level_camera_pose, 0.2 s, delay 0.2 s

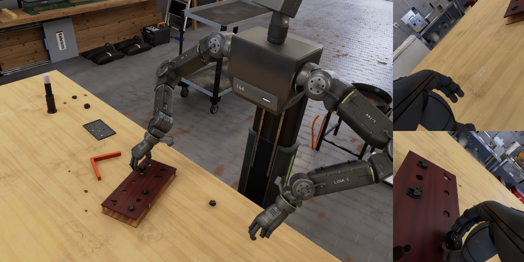R -143 954 1096, 1 100 0, -82 1 -58, 28, tips 12 18 105, 20 59 105, 5 59 106, -8 34 53, -18 34 47. L 269 887 746, -4 100 4, 86 1 51, 42, tips 12 -12 104, 20 -67 106, 5 -67 105, -8 -34 55, -17 -33 50. Base. Camera 1787, 4 57 82, 100 -8 0
R464739524501600500418501442028t500500500i500500500m500500500r500500500l500500500 L567722437496600504586501551042t500500500i500500500m500500500r500500500l500500500 B500500500

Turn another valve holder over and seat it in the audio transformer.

R464740524500600500419500442013t500503500i500498499m500499499r500500501 L569721435500600500585500553042t501500500m500500501
